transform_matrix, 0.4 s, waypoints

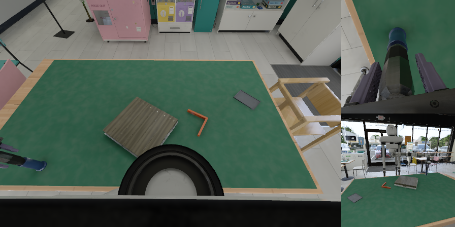R 366 649 163, 0 -1 -100, 100 0 0, 52. Base. Camera 239 1 703, 53 0 -85, 1 -100 0
matrix: 0.003 1.000 -0.001 0.366 1.000 -0.003 -0.006 0.649 -0.006 -0.001 -1.000 0.163; gripper: 0.052
base: 0.000 0.000 0.000

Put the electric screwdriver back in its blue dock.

matrix: 0.003 1.000 -0.001 0.366 1.000 -0.003 -0.006 0.649 -0.006 -0.001 -1.000 0.229; gripper: 0.058
